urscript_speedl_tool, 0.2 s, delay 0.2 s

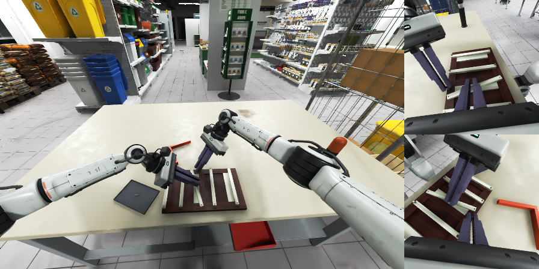R -16 497 396, -47 84 -27, -50 0 87, 6. L -24 492 318, 75 66 4, 6 0 -100, 8. Base. Head -4 38. Camera 530, 0 61 79, 100 0 0

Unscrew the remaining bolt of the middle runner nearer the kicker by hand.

speedl(in_tool([0.000, 0.000, 0.000, 0.00, 0.00, 0.00]), a=5) # right
rq_move(255) # right
speedl(in_tool([0.000, 0.000, 0.000, 0.00, 0.00, 0.00]), a=5) # left
rq_move(237) # left
set_base([0.000, 0.000, 0.00])
set_head([0.00, 0.00])
